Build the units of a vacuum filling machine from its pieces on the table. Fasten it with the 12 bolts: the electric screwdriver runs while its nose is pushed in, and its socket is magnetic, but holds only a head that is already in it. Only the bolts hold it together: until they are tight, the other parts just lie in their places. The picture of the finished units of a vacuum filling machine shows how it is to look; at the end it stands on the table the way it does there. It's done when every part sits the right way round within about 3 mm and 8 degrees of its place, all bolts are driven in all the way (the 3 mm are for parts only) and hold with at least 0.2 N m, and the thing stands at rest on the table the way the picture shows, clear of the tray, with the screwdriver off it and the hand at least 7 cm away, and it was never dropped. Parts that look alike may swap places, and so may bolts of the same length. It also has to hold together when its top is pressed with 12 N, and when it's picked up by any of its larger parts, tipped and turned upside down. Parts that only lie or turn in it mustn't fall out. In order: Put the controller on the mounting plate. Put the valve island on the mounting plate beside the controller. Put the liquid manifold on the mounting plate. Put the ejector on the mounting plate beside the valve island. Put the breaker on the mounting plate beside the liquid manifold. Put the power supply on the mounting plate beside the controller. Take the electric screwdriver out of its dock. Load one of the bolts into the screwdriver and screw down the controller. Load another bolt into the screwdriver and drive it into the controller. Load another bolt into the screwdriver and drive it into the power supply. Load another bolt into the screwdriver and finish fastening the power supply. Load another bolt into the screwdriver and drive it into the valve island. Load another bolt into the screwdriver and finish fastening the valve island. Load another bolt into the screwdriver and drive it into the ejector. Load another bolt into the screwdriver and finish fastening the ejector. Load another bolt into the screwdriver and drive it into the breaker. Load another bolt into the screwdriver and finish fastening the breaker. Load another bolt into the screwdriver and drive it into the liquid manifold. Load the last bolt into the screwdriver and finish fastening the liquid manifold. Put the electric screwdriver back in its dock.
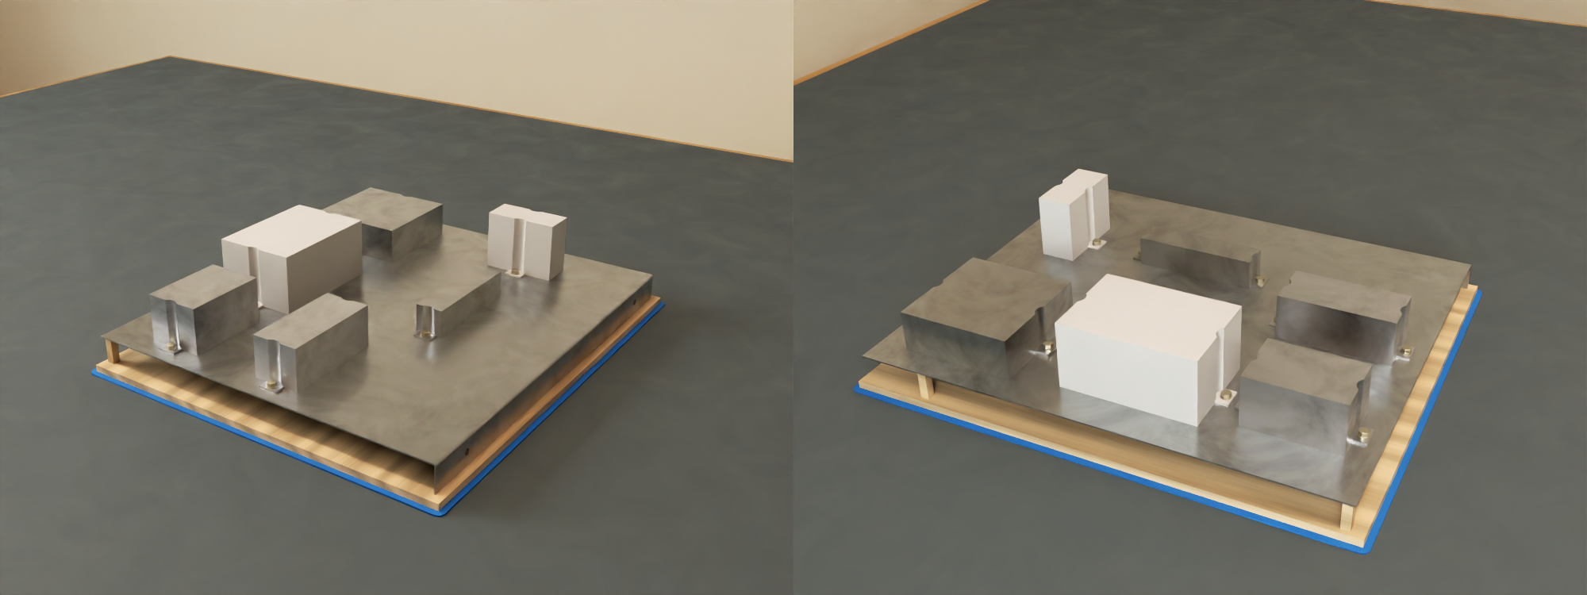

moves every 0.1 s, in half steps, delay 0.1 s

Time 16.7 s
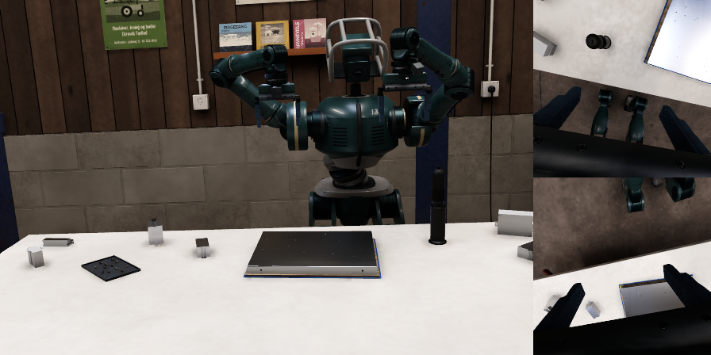C512 R507547675500600500600500494110e462505735 L593542624501600500400501506110e644520667

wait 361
R497500499500502500500
R492498503499506498500
R488498503499510498500
R483498503497512499500e496504517
R480496505496516498500
R476496508497520495500e492508526
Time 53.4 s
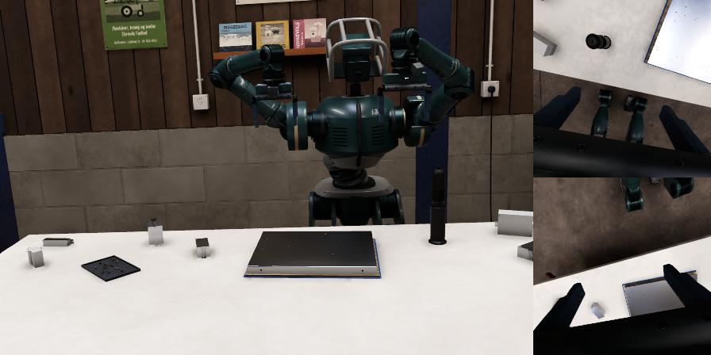C512 R505546676501600499599499489110e461506737 L593542624501600500400501506110e644520667

R472496508497524495500
R469496507497526495500e490512530
R467498511496528493500
R465500512497530492500e486520534
R463502513496532490500e487520536
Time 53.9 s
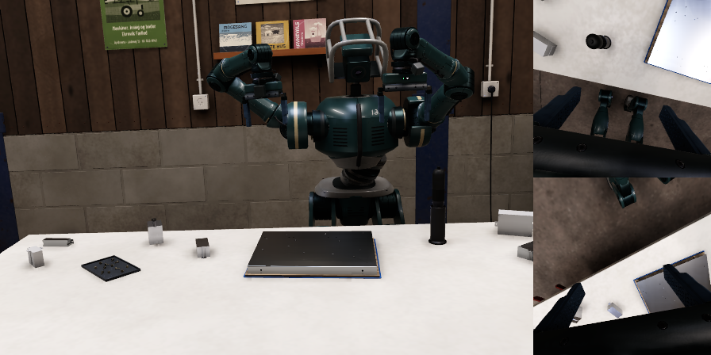C512 R497545678505600495594493467110e458511745 L593542624501600500400501506110e644520667

R463502513497534488500
R465506515499536487500e483532534
R463510513499536487500e486532534
R466510514499536484500
R471514513501536483500e484544527
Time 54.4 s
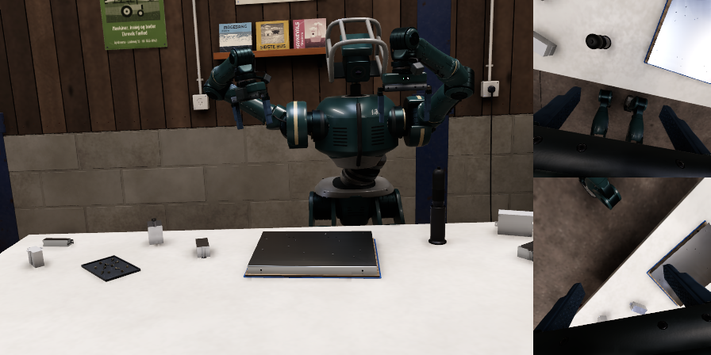C512 R487547682514598489577482439110e454518754 L593542624501600500400501506110e644520667

R474520511503536482500
R477522509504534479500
R483524506505532478500
R488526503506532480500e484550508
R496526500508530479500e483554499
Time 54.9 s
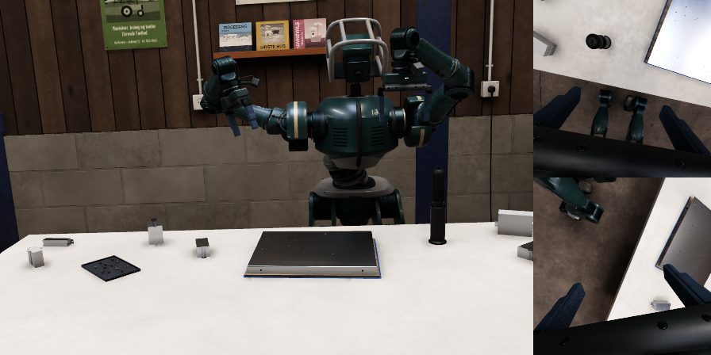C512 R480552685529595485549472418110e449532760 L593542624501600500400501506110e644520667

R502526496510526478500e485554491
R506528491511524479500e487552482
R513526487513522483500e487550475
R519524486516520483500e488542470
R524522483517518485500e490538464
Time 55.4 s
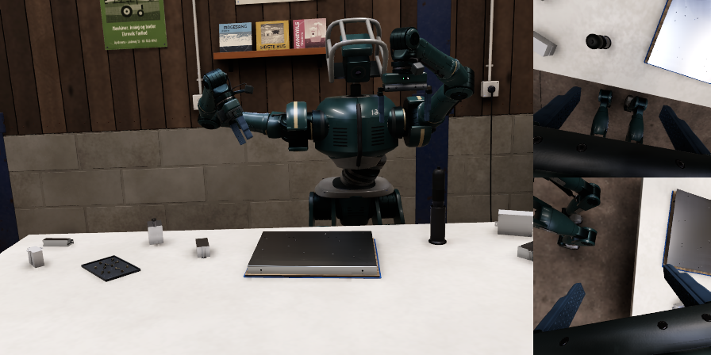C512 R481559683543589484522473406110e445546757 L593542624501600500400501506110e644520667

R528518480516516488500e492532460
R531514481515514491500 Le503498498
R533512482517514494500e496518455
R535510481517512497500e496518448
R535508481517512501500e498512447
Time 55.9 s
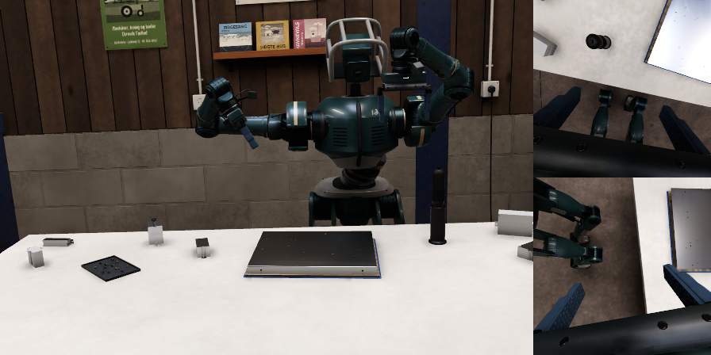C512 R487563679550586490506485401110e443552747 L593541624501600500400501506110e644520667

R534502483517512504500e500492455 Le503496501
R534502486516512507500
R533494484518516510500e506476452
R536490482519520516500e508460448
R531496486517520520500e509458457
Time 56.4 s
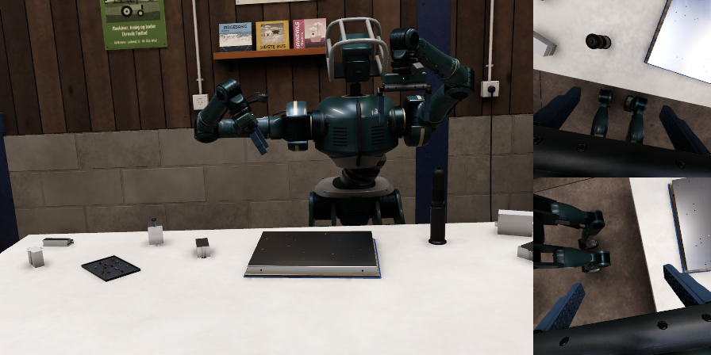C512 R495565675548588497497498400110e443553736 L593542624501600500400501506110e644520667

R520498490513518518500e509464469
R512494493511518517500e510464478
R510494494509518518500
R507492496507518519500e510462486
R502492496504520518500e510458494
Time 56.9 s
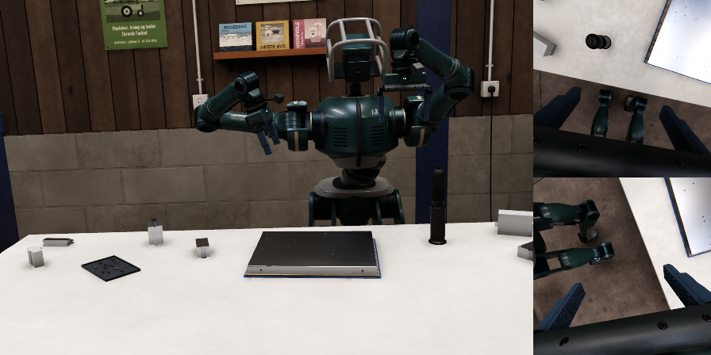C512 R501564672533594502478510403110e446543727 L593542624501600500400501506110e644520667

R499492498504520518500e510460496
R496494498503520517500e511464498
R493492497503520517500e512464500
R492490498501520516500e511466503
R491490501500518514500
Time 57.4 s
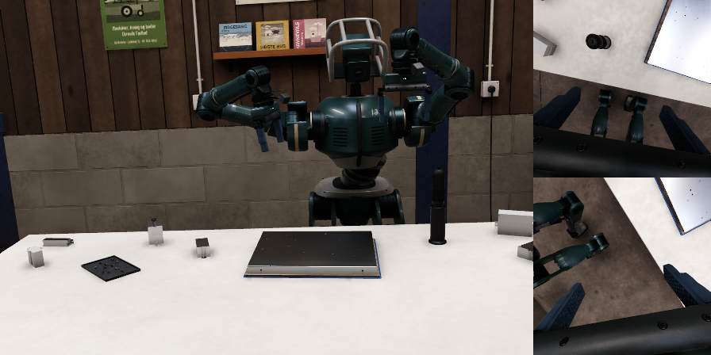C512 R501561671516599502457509410110e449532725 L593542624501600500400501506110e644520667

R489492502501516513500e509474506
R489494502500516512500
R491492501499514510500e508476509
R491494501500512507500
R493494500500510507500e506482506
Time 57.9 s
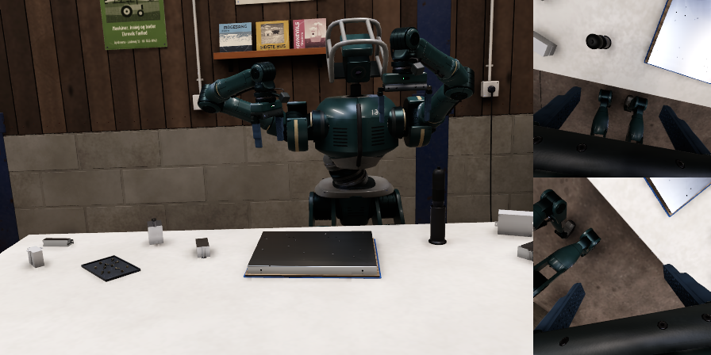C512 R499559671505600501444503417110e451526727 L593542624501600500400501506110e644520667

R496496500500508504500
R498496501499504503500
R498500501499502503500
R498500501
hold
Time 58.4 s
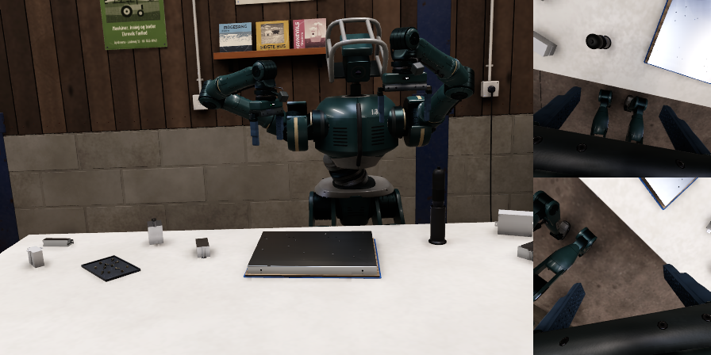C512 R498558672500600500438500421110e452523728 L593542624501600500400501506110e644520667

hold
hold
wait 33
L509508499500490500500e512496504
L522516498500478500500e529492508
L540528496500462500500e547488516
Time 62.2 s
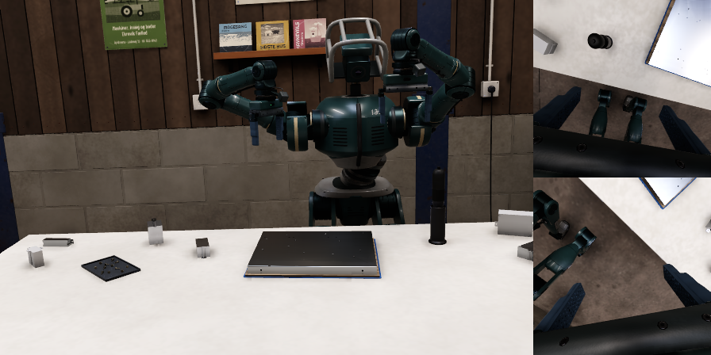C512 R497558672500600500438500421110e452523728 L594543624501600500400501500110e645520667

L555542497500446500500e560484524
L565548495500436500500
L568546496500432500500
L567548494501430502500e560512517
L564552493500430500497
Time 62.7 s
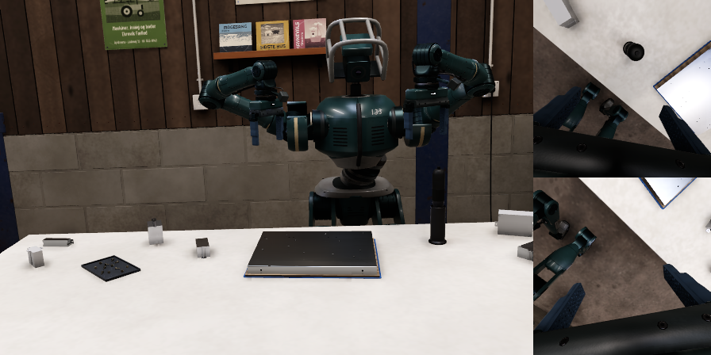C512 R498558672500600500438500421110e452523728 L608553623501600500411501455110e660519672

L564552493500432500500
L565554495500432500496
L568550496500430500500
L567546498500432500500
L566548497500432500500
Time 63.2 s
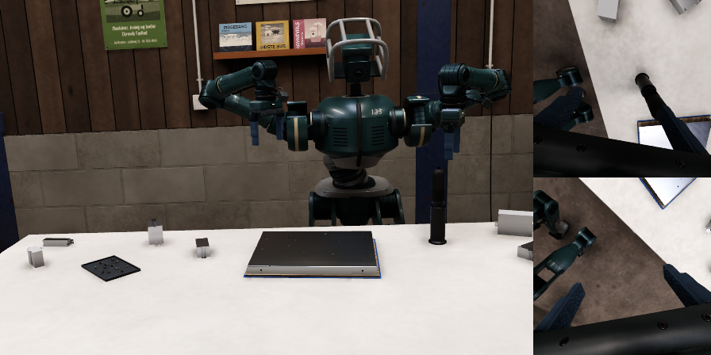C512 R498558672500600500438500421110e452523728 L625567622500600501455501410105e674524677

L562550494500432500500e536516520
L561550493500430500500
L562548494500430500503
L567548494500432500500
L569546493500432500497
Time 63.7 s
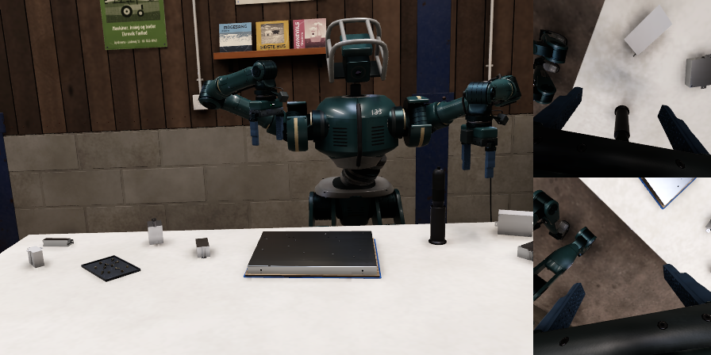C512 R497558672500600500438500421110e452523728 L644581620499600501524501403108e684529682

L567546491500432500500
L569546490500430500500e521514515
L567548491500432500500
L562546494499434498500
L553548498499444498500
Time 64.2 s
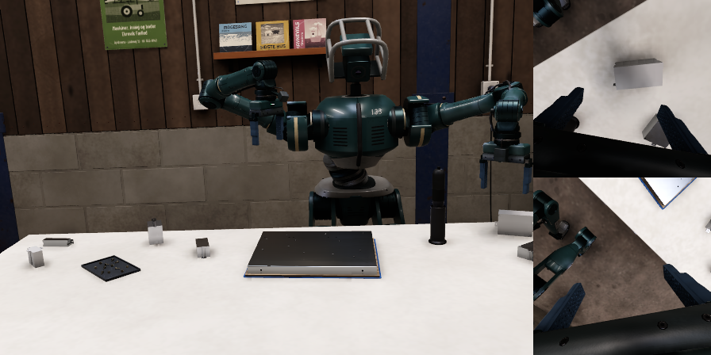C512 R498558672500600500438500421110e452523728 L660592618498600500573501432103e691534686

L539542499500458500500
L523530500500476500500
L511516498500490500500
L503508501
L500502500
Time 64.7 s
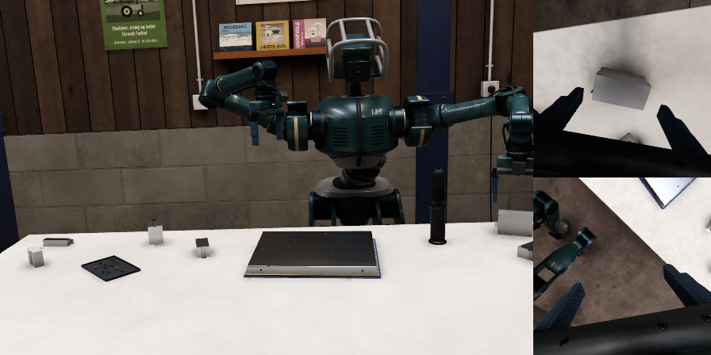C512 R498558672500600500438500421110e452523728 L669602618499600500591501459103e694538688

hold
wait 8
L500502500
L500508500
L500518500
L500530500
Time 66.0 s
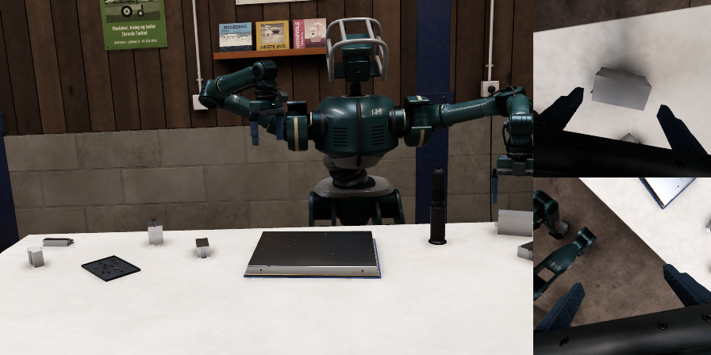C512 R498558672500600500438500421110e452523728 L669603618499600500591501459103e694539688

L500538500
L501542502
L500542500
L500536500
L498526501
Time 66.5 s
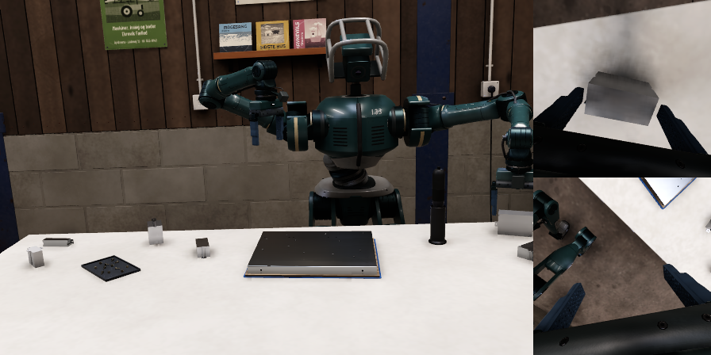C512 R498558672500600500438500421110e452523728 L669612618499600500591501459103e694542687

L498516501
L500508500
hold
hold
L500500500500500500472
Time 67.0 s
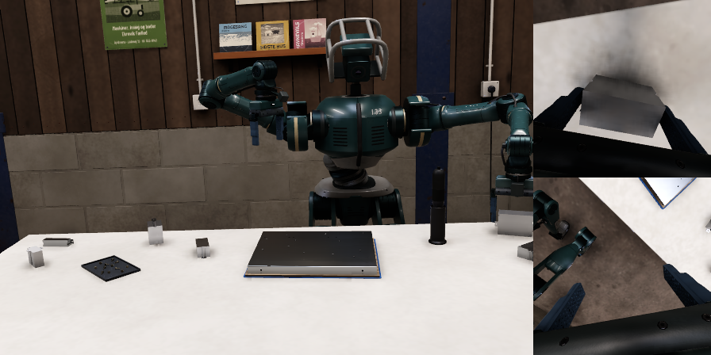C512 R498558672500600500438500421110e452523728 L669616618499600500591501459103e694544686

hold
hold
hold
hold
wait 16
R503500498 L500498500
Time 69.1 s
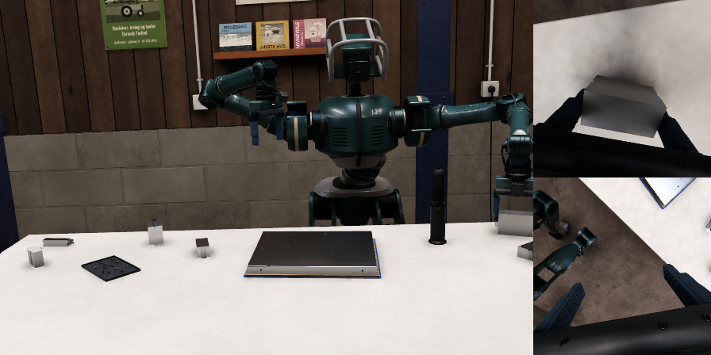C512 R497558672500600500438500421110e452523728 L669616618499600500591501459087e694544686

R516500492498492497500 L500490500
R534498486496482493495e505500481 L498478501e498484501
R559498478493468488500 L494462506501496502500
R581498467487454482495 L489450516502490503500
R593498461484448482500 L479452539507480507500
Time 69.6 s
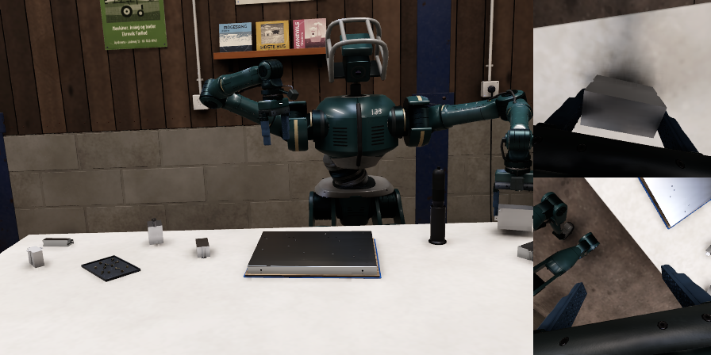C512 R504558669505600497449500414105e453522724 L668612619498600501592502460087e694541687

R595498460480446482496e524482459 L467456560510470513500
R599498458478446483500 L454462573513462518500
R599496455476446484495 L446462576516458518500
R598496453474446485500 L438460564518456517500
R595496453472448485496e533494454 L432454549519456516500
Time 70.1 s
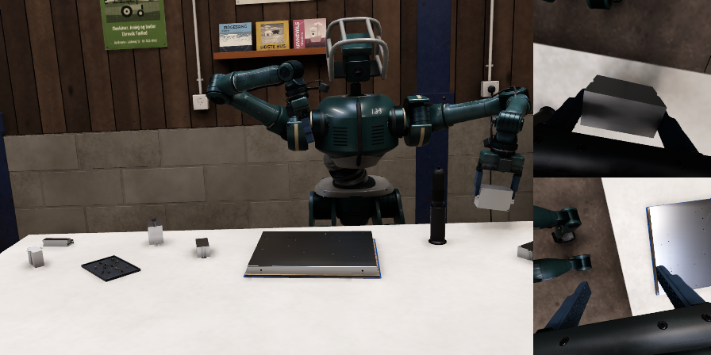C512 R532557656525596486500486401092e460518712 L657600635484598508598517492087e700539696

R595492456470450486500 L423446531521458515500
R596488457467450488496 L417440518523458514500e478472480
R597492459465450489500 L414436509525458513500
R597496459463452490496e539504453 L414438509525460513500
R599496458461454491500 L414438509526460512500
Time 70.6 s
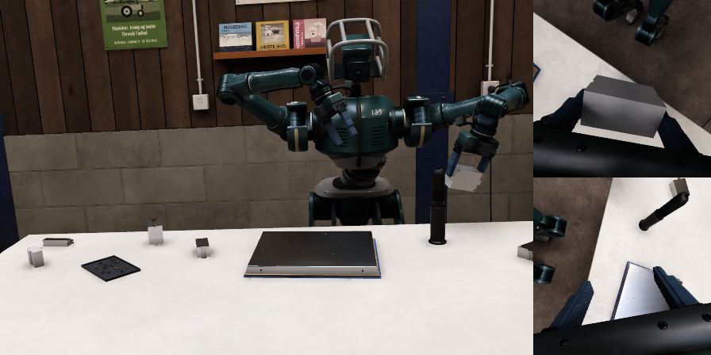C512 R555555646542588477536460416084e470518699 L639587641468593517592526530087e697535695

R598492456460456492496 L417440507528462511500
R598494456459456495500 L419444498528462511500
R592498455459462495500 L424452488530462510500
R578506463469472496500e546510464 L430456466532464511500
R559514473479482496500 L432460448534466510500
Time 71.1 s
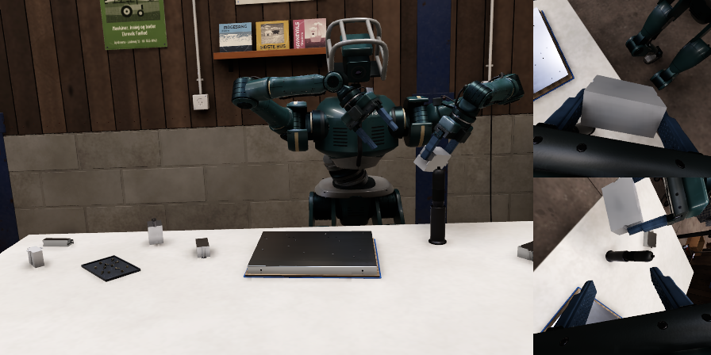C512 R581554635558575468560434455076e482521685 L617572641452584525572521566087e689528687

R534516483487490498500 L437464436533468508500e431488446
R515512493496498500503 L442472437529470505500
L452486457522478505500
R501502502500500500500 L464504480515486502500
R501500502499500498496 L478508495
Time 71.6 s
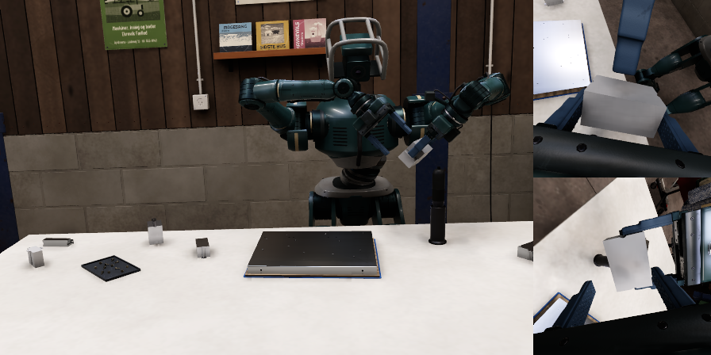C512 R590557631561571466563430466079e488521681 L601564627439572533550503587087e672527674

L489506502
R500500500500500500500
L501502502501498502500
hold
hold
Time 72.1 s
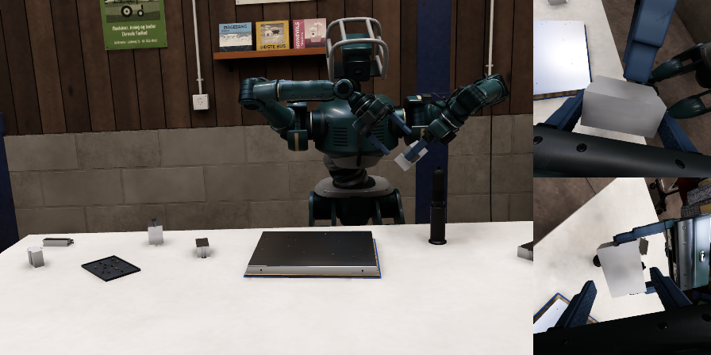C512 R590557631562571466563430467075e488522681 L598566627437571533546500589087e671527673

hold
L500498500
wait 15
R505504497
R510510494
R517520489
R522526486
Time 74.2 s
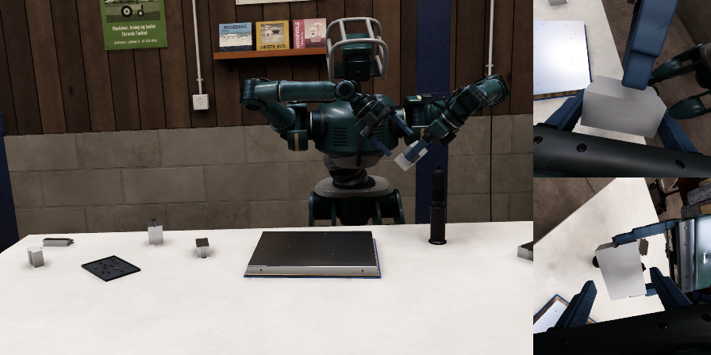C512 R591559630562571466563430467075e489522680 L598566627437571533547500589087e671527673

R526528484
R526528484
R522524486
R518518491
R511512495
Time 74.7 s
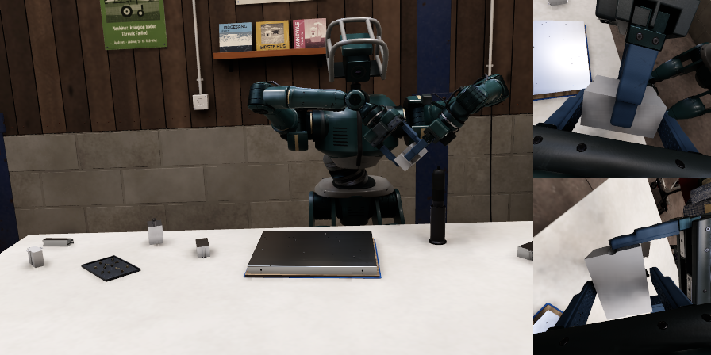C512 R597565626562571466563430467075e495525676 L598566627437571533547500589087e671527673

hold
hold
R500500500500500500473
hold
hold
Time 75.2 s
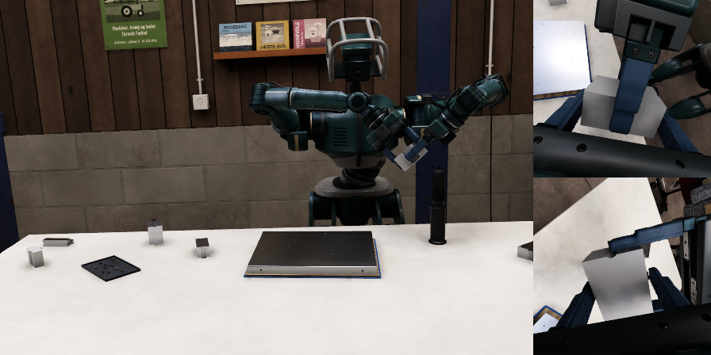C512 R599567625562571466563430467068e497525675 L598566627437571533547500589087e671527673

hold
hold
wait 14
L500500500500500500514
L500500500500500500512
hold
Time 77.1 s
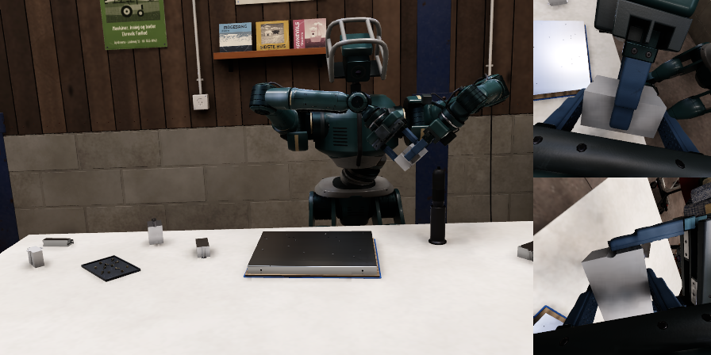C512 R599567626562571466563430467060e497525675 L598566627437571533547500589089e671527673

hold
L501498502
L506492499
L515484493
L527470486
L538460481499500498500
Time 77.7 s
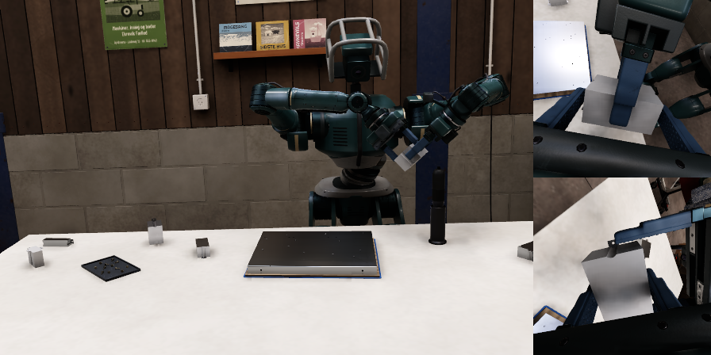C512 R599567626562571466563430467060e497525675 L599565626437571533547500588099e671527673

L546462488494502494500
R497500499503500501500 L555472501490504487500
R485506498507504503500 L567492525483506476500
R468514494514512503500 L578506546476508465500
R446528489522520505500 L584512556473508460500e559464572
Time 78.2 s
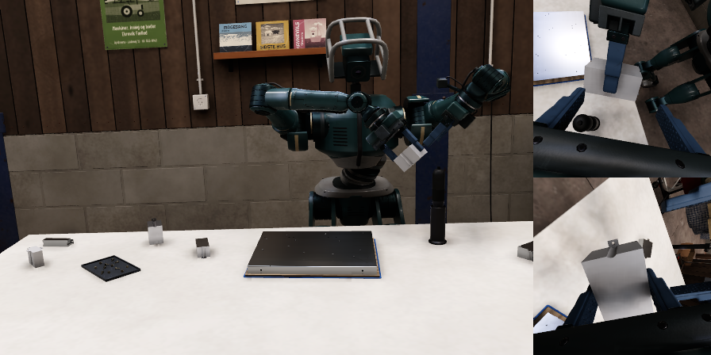C512 R598568625561572467563431465060e497526675 L611557624443576530548502588099e674523677

R429540485530528510500 L586512560472510459500
R417548483533532512500 L589516560471512457500
R412546484533534512500 L588516559474512457500
R407544480533536512500e482502509 L581514556478510460500
R408538477532538513500 L570508548481508465500e541518547
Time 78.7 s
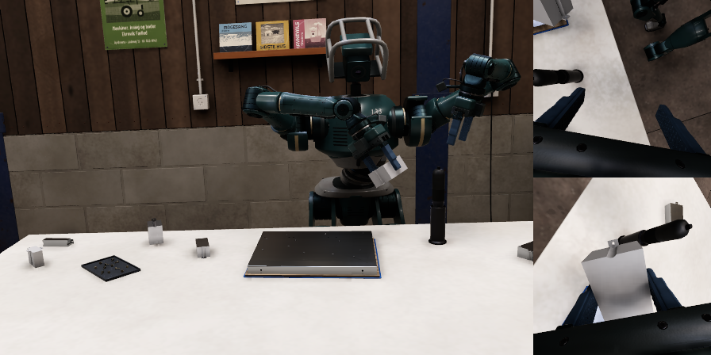C512 R581577622548583473557447437060e491528677 L633560640477597511557505582099e690517696

R411540477528538515500 L548504532488506477500
R413544481527538516500 L525502518494504487500
R410546483525540518500 L509502506
R410544483523540519500
R410542483522540520500
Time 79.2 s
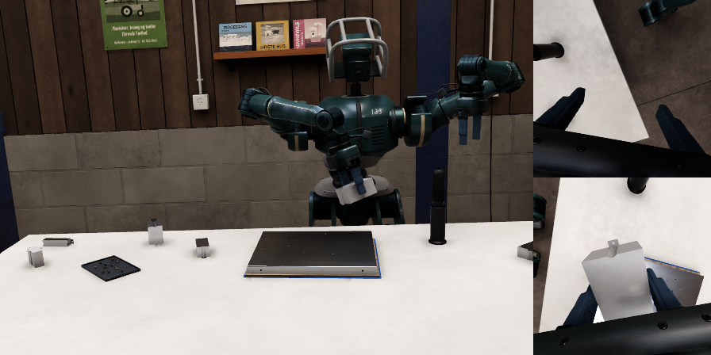C512 R555590616527595486531477408060e488529677 L646562649499600499562501578099e696520704

R411542485520540521500
R412542486518540522500
R419544487515538521500
R436542488511530517500
R455534492506520510500
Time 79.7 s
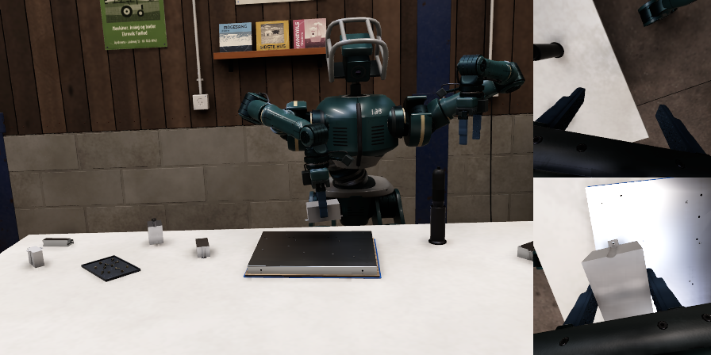C512 R531602612505600498497498400060e489533676 L646562649499600499562501578099e696520704

R476522496503510505500
R490510499
hold
hold
hold
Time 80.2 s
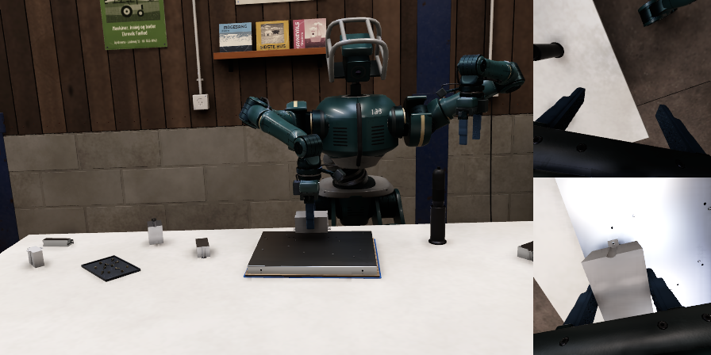C512 R525608611500600501487501401060e489536675 L646562649499600499562501578099e696520704

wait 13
R500500500
R499502498e504494500
R497506499
R497510499498502501500
R496514500
R496516500
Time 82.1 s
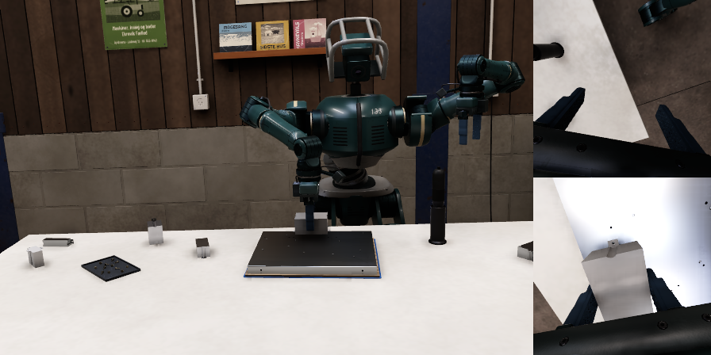C512 R525609611500600500487500401060e490535674 L646562649499600499562501578099e696520704

R498514501
R498512501
R500508500
R499506498
R499504498498500501500
